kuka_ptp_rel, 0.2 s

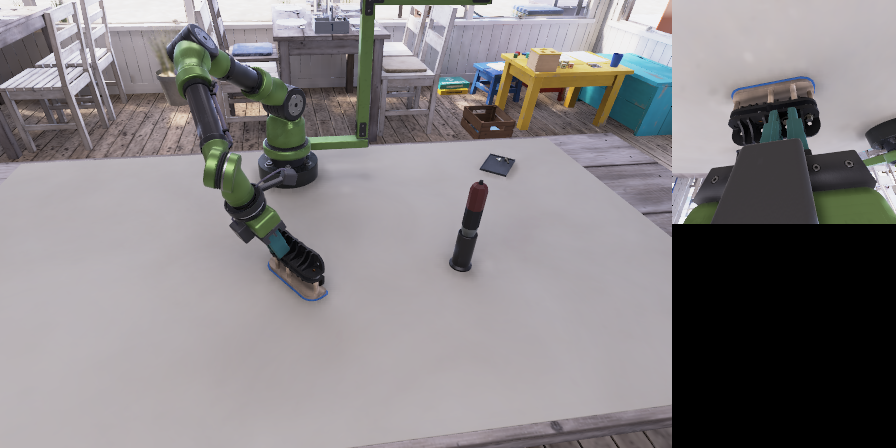R joints 47 53 55 86 -48 88 38, 430 -35 81, -21 33 -92, -83 -56 -2, 13. Camera 1067 -12 604, -80 11 -60, 13 99 1

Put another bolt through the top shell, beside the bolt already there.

PTP_REL {A1 0.00, A2 -0.33, A3 0.03, A4 -0.46, A5 0.07, A6 0.76, A7 -0.51}
GRIP(13.1)
